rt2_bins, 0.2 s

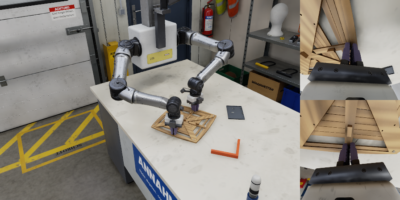R 591 -226 26, 0 0 -100, 74 67 0, 6. L 472 15 27, 0 0 -100, -7 100 0, 6. Base. Camera 1524 -851 896, -77 40 -51, 49 87 -6

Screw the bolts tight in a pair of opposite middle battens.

0 128 128 128 128 128 41 238 128 128 128 128 128 39 240 128 128 128
